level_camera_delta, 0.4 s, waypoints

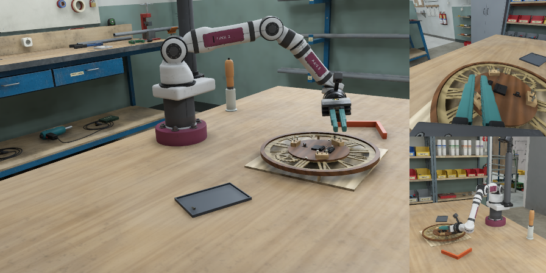R 347 346 1059, -20 22 -95, -98 6 21, 10. Camera 428, -2 31 95, 100 6 0

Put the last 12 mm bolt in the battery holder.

R438477458508531474500
